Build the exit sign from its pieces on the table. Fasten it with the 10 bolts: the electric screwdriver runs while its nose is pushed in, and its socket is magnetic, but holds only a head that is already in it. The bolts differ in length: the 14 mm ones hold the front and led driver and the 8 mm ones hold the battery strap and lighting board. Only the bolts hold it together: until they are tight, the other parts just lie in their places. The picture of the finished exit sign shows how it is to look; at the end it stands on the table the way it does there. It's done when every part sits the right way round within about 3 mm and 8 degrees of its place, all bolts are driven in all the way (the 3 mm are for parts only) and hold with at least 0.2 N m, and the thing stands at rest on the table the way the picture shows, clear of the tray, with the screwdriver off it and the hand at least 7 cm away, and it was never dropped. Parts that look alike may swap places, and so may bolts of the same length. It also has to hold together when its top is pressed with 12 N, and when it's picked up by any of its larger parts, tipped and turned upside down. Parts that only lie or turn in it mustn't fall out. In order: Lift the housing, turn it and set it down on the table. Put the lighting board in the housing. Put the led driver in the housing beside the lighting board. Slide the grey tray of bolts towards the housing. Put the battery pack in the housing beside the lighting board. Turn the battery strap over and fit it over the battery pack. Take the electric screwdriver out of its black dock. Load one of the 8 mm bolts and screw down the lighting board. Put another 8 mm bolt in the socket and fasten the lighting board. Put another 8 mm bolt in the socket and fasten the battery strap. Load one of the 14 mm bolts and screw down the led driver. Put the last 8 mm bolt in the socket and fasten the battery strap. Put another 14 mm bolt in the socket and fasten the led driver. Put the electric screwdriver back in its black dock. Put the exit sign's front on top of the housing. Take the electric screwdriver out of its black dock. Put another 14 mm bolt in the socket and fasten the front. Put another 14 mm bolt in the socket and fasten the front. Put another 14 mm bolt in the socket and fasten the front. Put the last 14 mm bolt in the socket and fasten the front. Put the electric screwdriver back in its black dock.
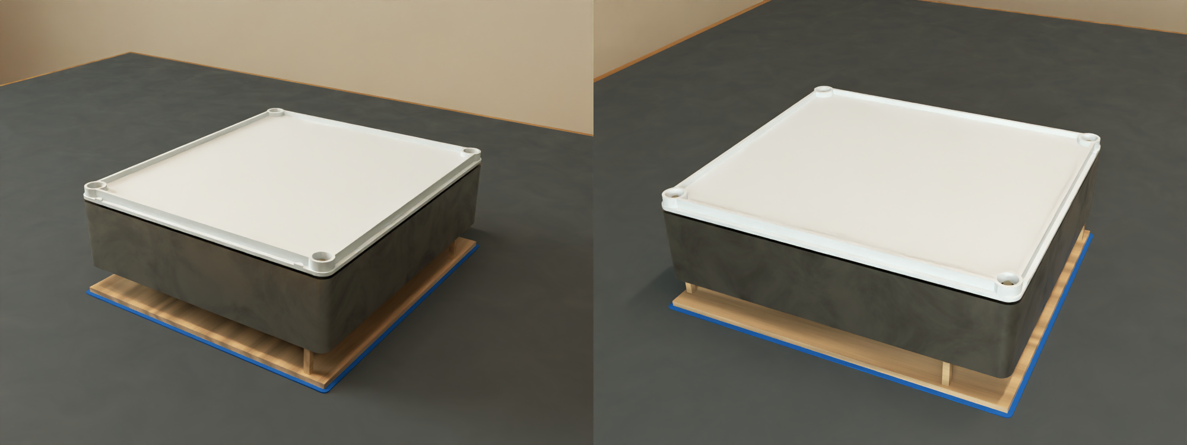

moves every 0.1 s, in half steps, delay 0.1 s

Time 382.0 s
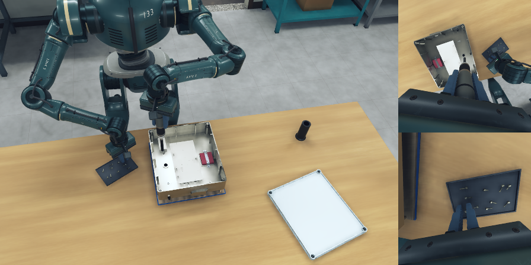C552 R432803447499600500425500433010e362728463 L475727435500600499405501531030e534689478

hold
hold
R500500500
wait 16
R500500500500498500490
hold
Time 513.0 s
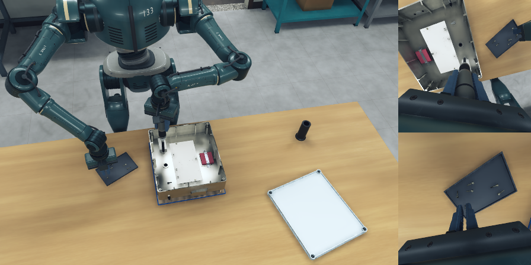C552 R418798429500600500595500531008e363696451 L474754452499600498405500531030e542702485

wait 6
L502502502
hold
hold
hold
hold
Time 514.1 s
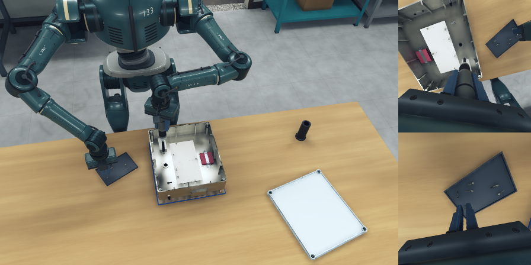C552 R418798429500600500595500531008e363696451 L474754452499600498405500531030e543702485

hold
L500504502
hold
hold
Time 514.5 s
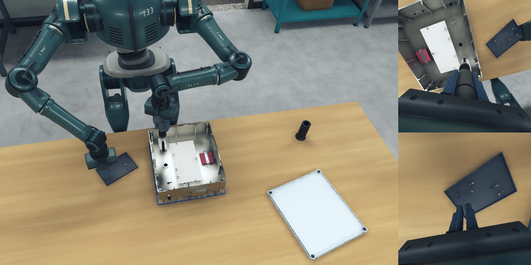C552 R418798429500600500595500531008e363696451 L474754452499600498405500531030e543702485

hold
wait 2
L502500502
hold
L500500500
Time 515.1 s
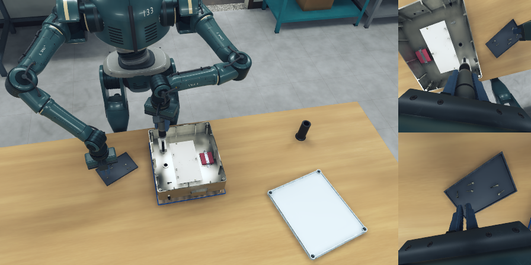C552 R418798429500600500595500531008e363696451 L474754452499600498405500531030e543702485

hold
L496498500
hold
hold
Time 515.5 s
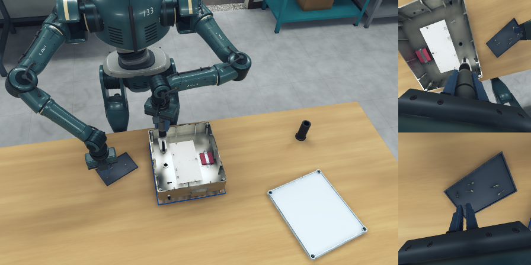C552 R418798429500600500595500532008e363696451 L474754452500600499405500531030e542702485

hold
hold
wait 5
L500500500
L500502498
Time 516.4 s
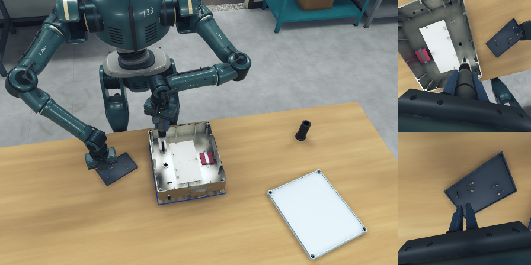C552 R418798429500600500595500531008e363696451 L474754452500600499405500531030e542702485

L500504498
L500506498
L500508500
hold
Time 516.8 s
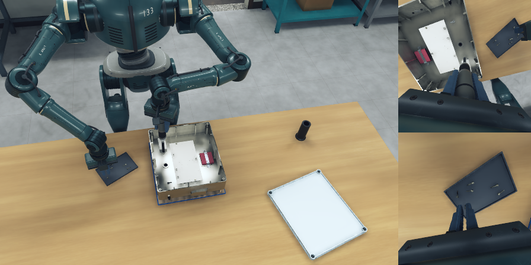C552 R418798429500600500595500531008e363696451 L474755452500600499405500531030e542703485

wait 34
L500502500
L500504500
L500506500
L500508500
L500508500
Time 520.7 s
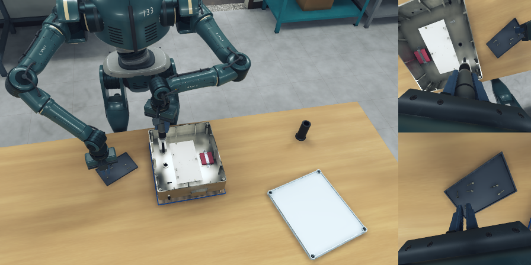C552 R418798429500600500595500531008e363696451 L474756452500600498405500531030e542703485

L500508500
hold
L500508500
hold
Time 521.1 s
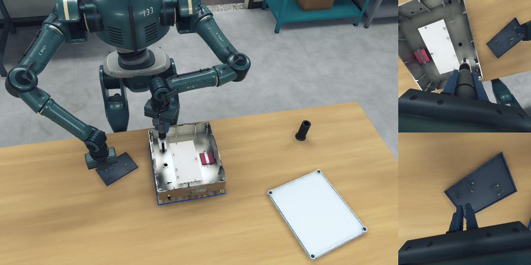C552 R418798429500600500595500531008e363696451 L474756452500600499405500531030e542703485

L500508500
L502510500
hold
hold
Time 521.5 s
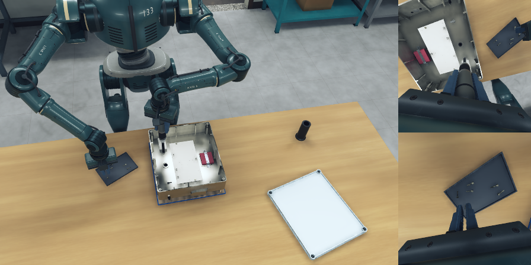C552 R418798429500600500595500531008e363696451 L474757452500600499405500531030e542703485

hold
L500508500
hold
L500510500
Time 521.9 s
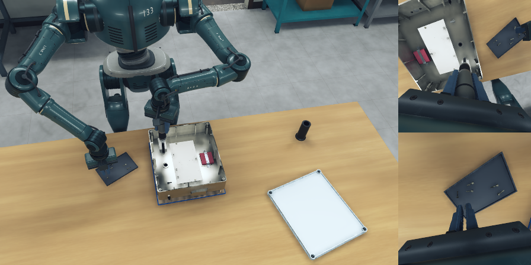C552 R418798429500600500595500532008e363696451 L474757452500600499405500531030e542704485

hold
hold
hold
hold
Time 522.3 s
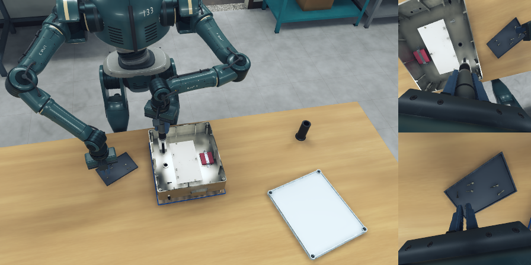C552 R418798429500600500595500532008e363696451 L474757452500600499405500531030e542704485

L500510500
hold
hold
hold
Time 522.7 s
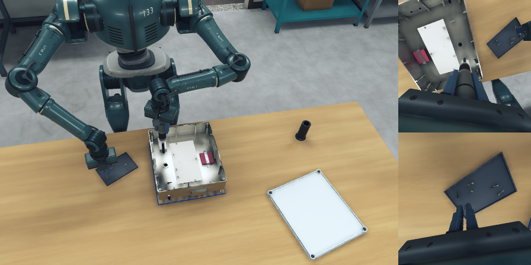C552 R418798429500600500595500531008e363696451 L474757452500600499405500531030e542704485

hold
hold
L500510500
hold
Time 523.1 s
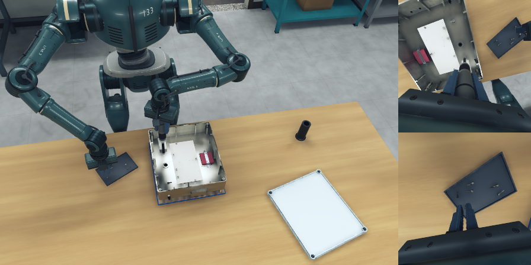C552 R418798429500600500595500531008e363696451 L474758452500600499405500531030e542704485

hold
hold
hold
hold
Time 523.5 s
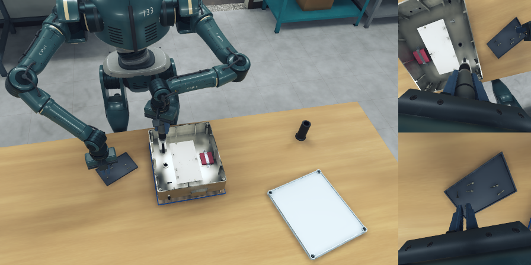C552 R418798429500600500595500531008e363696451 L474758452500600499405500531030e542704485

L502510500
hold
hold
L500508500
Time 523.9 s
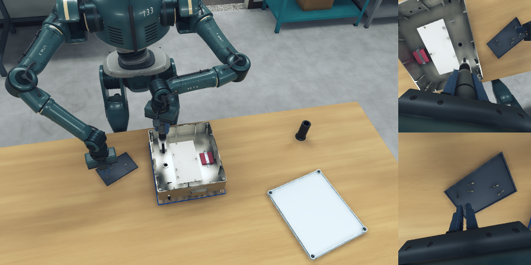C552 R418798429500600500595500531008e363696451 L474758452499600499405500531030e542704486

hold
L500510500
hold
hold
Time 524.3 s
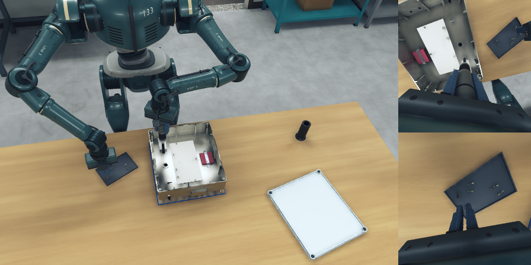C552 R418798429500600500595500531008e363696451 L474758452500600499405500531030e542704485

hold
hold
hold
hold
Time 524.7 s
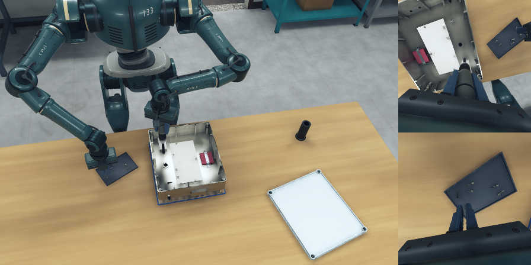C552 R418798429500600500595500532008e363696451 L474758452500600499405500530030e542704485

hold
hold
hold
hold
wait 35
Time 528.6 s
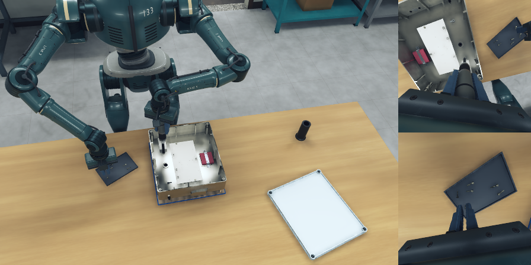C552 R418798429500600500595500531008e363696451 L474758452500600499405500531030e542704485

hold
hold
hold
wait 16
R500506498500498500500 L500502500
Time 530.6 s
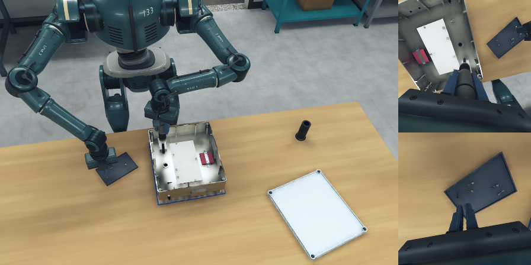C552 R418798429500600500595500531008e363696451 L474758452500600499405500531030e542704485

R500518498498496500500 L500490500
R502526498 L502470500
R502524500500498500500 L502448502
R502516502 L502422502
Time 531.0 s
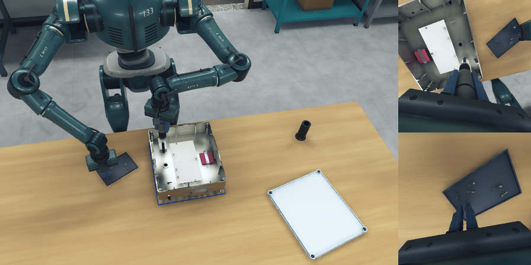C552 R418802429500600499594500533008e364698451 L474754452500600499405500531030e542703485

R500510500 L502410502
R498506500 L501414484
R500504500 L502430456
L502450436500502500500
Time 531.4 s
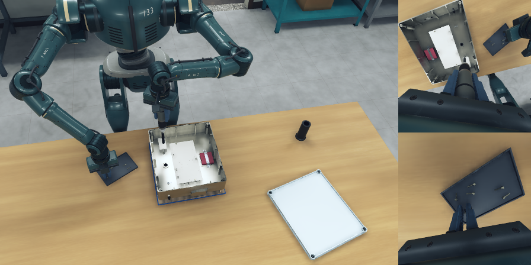C552 R418804429500600499594500534008e365700451 L474737450500600499405500531030e542695484

L503468428
L502482438
L502488456
L500492474
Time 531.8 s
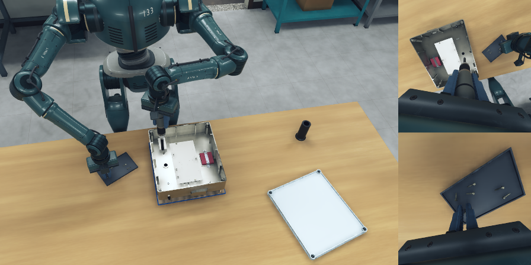C552 R418804429500600499594500534008e365700451 L475731437500600499405500532030e537691479

hold
hold
hold
hold
hold
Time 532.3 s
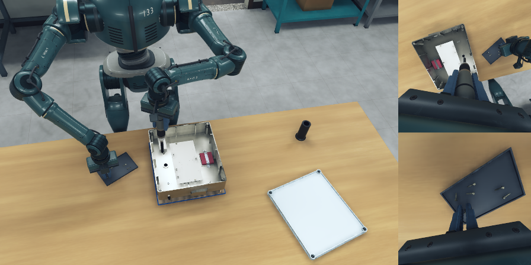C552 R418804429500600499594500534008e365700451 L475730435500600498405500532030e535690479

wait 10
R500498502
R498498502
R496498502
hold
R498502500
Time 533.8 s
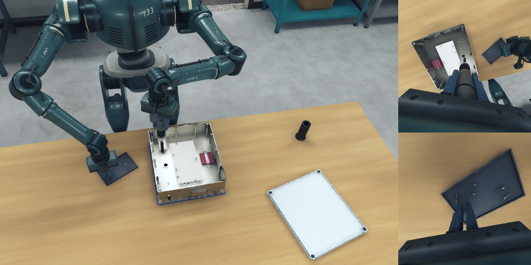C552 R418804429500600499594500534008e365700451 L475730435500600498405500532030e535690479

hold
R500502500
hold
hold
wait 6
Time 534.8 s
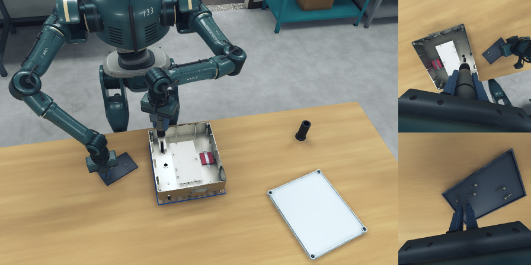C552 R417804429500600499594500534008e365700451 L475730435500600498405500532030e535690479

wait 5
R500500500500500500492
hold
hold
hold
hold
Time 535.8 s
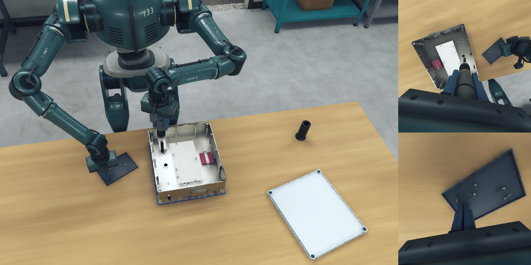C552 R417804429500600499594500534002e365700451 L475730435500600498405500532030e535690479

hold
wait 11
R500498500
R500482500
R500464500498498496500
